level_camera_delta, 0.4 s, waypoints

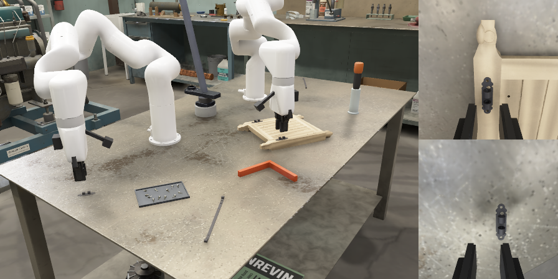R -403 523 1015, 0 100 0, 20 0 -98, 22. L 246 505 1303, 1 100 0, -35 1 93, 21. Camera 596, -1 39 92, 100 3 0

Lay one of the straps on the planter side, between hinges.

R500500500 L609479593500480501498
